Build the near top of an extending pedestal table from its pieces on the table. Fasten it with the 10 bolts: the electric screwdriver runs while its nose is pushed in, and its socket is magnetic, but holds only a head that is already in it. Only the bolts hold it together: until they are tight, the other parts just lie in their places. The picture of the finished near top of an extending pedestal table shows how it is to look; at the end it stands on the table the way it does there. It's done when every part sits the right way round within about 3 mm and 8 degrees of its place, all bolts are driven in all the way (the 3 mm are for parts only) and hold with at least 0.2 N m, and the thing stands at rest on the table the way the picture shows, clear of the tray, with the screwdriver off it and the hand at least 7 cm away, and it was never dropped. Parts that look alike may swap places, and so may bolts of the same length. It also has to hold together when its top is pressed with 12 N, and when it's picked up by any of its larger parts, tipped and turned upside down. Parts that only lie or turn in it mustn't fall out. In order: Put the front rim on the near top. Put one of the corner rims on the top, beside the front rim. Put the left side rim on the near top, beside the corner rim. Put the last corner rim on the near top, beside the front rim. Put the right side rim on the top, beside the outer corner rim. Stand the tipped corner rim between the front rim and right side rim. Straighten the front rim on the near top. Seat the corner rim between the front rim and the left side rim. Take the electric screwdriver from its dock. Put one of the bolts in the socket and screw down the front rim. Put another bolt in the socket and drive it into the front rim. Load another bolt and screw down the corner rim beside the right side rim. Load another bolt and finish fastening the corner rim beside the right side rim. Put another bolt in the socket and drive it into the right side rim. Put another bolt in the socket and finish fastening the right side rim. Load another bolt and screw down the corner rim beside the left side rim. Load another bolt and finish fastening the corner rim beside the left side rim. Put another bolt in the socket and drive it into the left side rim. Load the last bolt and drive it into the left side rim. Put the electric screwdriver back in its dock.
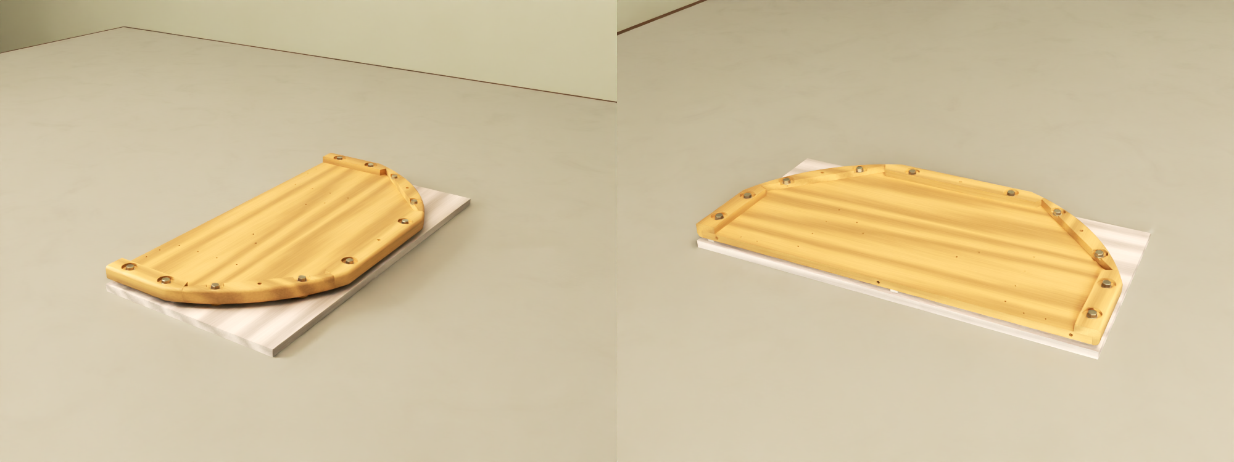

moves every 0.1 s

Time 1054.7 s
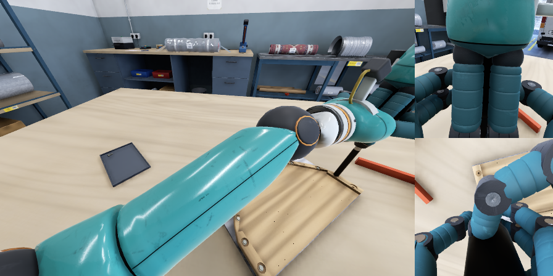C536 R574538301500600500405501470020t500482645i512519647m488519646e613460240 L576527302595500530530500405028t500524629i512479631m488479631e458539245 E512536

hold
R501503500 L500503499
hold
hold
R501503501 L500503500
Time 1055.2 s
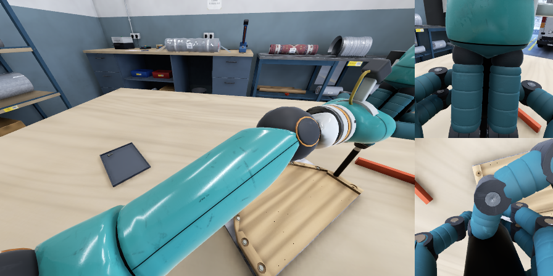C536 R574538301500600500405501470020t500482645i512519647m488519646e613460240 L577527301595501530530500405028t500524629i512479631m488479631e458539245 E512536

hold
hold
hold
hold
L500503500
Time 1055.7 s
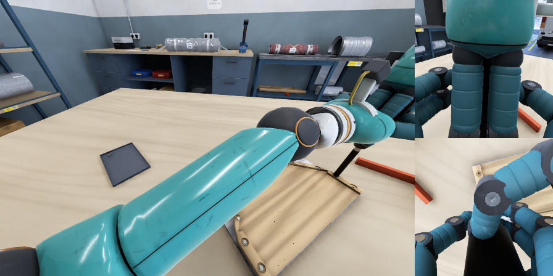C536 R574538301500600500405500470020t500482645i512519647m488519646e613461240 L577527302595501530530500405028t500524629i512479631m488479631e458539245 E512536

R500502500
R500503500
L499503500i500508496
L499503500
R500503501 L499503500
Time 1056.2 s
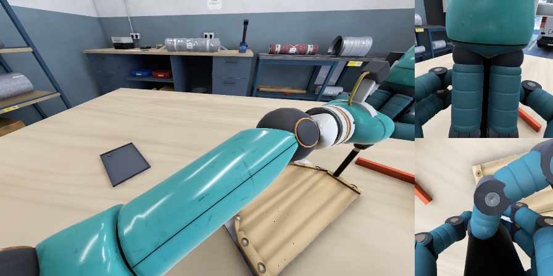C536 R574539301500600500405500470020t500482645i512519647m488519646e613461240 L577527302595501530530500405028t500524629i512479631m488479631e458539246 E512536

L499504500
hold
hold
Ri500486495
hold
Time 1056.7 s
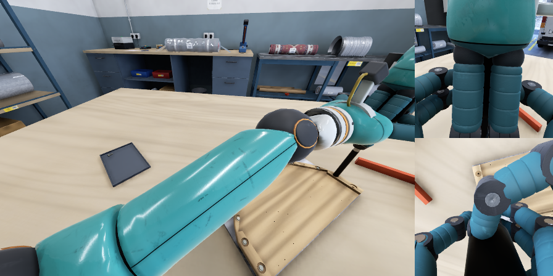C536 R574539301501600500405501470020t500482645i512519647m488519646e613461240 L576528302595500531531500405028t500524629i512480630m488479630e458539246 E512536

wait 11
Rt500518492i500482493m500489496 Lt500489495i500510496m500510496
R501501501t500527486i500474489m500481493 L500502499t500483491i500515493m500515493
R501500500t500530484i500473487m500479492 L500501499t500487494i500511495m500511495
Ri500472487 L499500499t500497499i500503499m500503499
R501500501 L498501499t500501500i500499500m500499500
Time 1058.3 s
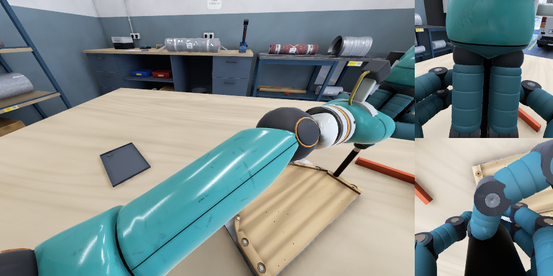C536 R574538301501600500405501470019t500483645i512518647m488519646e613461240 L576527301595501530530500405028t500524630i512479631m488479631e458539245 E512536

R503500501499500502500 L495501498500500502500t500503500i500498500m500498500
R506501502499500505500 L489501495499501504500t500501500i500500499m500500499
R511502504498500508500 L479501492497500507500t500501499i500500499m500500499
R514503505496500511500 L473500491497500509500t500506500i500493499m500493499
R516503505496500512500 L474499492497500509500t500510505i500483508m500484509
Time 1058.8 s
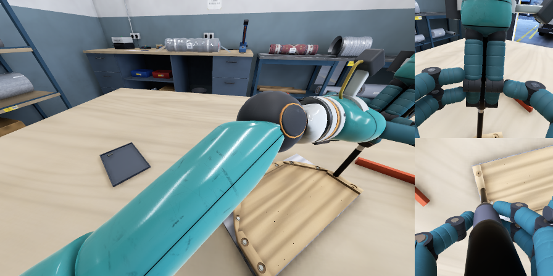C536 R579538302488599497405487470019t500483645i512519647m488519646e615462238 L567527298595513530530500405039t500529630i512473631m488473631e456543239 E512536

R517504506496501513500 L476499493497500508500t500516511i500487508m500486509
R515505505496501513500e500509500 L484499496498499506500t500509509i500490508m500490508
R514505505496500513500 L491499498499500504500t500504504i500497503
R513505505496500511500
R510504504497500509500
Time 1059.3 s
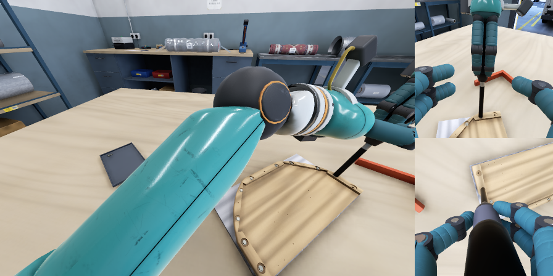C536 R585540305466593489411464472019t500483645i512518647m488519646e614468238 L560527296593521529530501405062t500540639i512461640m488460640e453545236 E512536

R507503503498500507500
R505501502499500505500 L500500500
R503498501
R502496500
hold
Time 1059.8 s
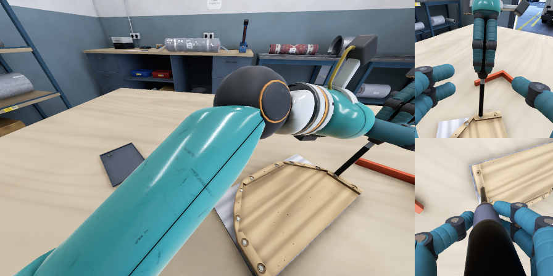C536 R588539305460591488413459473019t500482645i512518647m488518646e614470239 L560527296593521529530501405062t500539638i512461640m488460640e453545236 E512536

Lt500501501
hold
hold
hold
hold
hold
hold
hold
hold
hold
hold
hold
hold
hold
hold
R500499500
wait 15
R500497500 L497500501499500500500
R500491500 L491501504496499501500
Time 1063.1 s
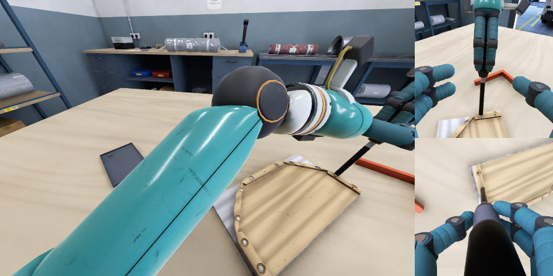C536 R588539305460591488413458473019t500482645i512518647m488518646e614470239 L559527297593522529530499405063t500541639i512461640m488460640e453545236 E512536

R496484501501499500500 L482503508492499504500
R486480505504495501500 L471504513486499506500e489499512
R474480510507490503500 L461505517482498508500
R464483515510486504500e494495509 L455507520480497509500
R459486517513484504500 L453507522479496510500
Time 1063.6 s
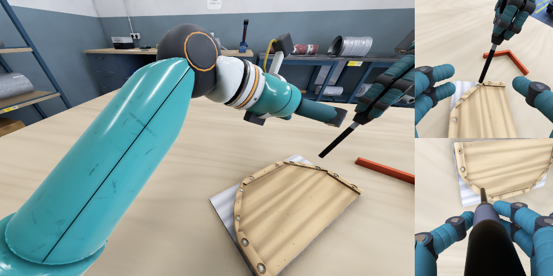C536 R575529310458590493421460453019t500482645i512518647m488518646e613466241 L540531305588542523536475410063t500540639i512461640m488460640e447544242 E512536

R458487517514483503500 L453506523479495511500
R458486517514483503500 L453504524480493511500
R457489516514483503500e487499514 L453505523480492511500
R460489514513485502500 L453505522480492512500
R467490512511488501500 L452505522481492512500
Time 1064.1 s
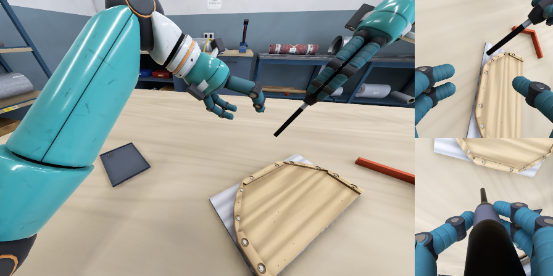C536 R552523319455589502442473423019t500482645i512518647m488518646e607466248 L513534318573567514555453431063t500540639i512461640m488460640e440538256 E512536

R476492510508491501500 L452506520482491512500t500498499i500501500m500501500
R484494507505494501500 L452507516482490513500t500494499i500504500m500504500e479485523
R492496504503496501500 L452509512483489514500t500488497i500509498m500509498e466483523
R496499501 L451514508485488514500t500480494i500516497m500516497e455482518
L451518503486488513500t500482494i500515497m500515497e452483512
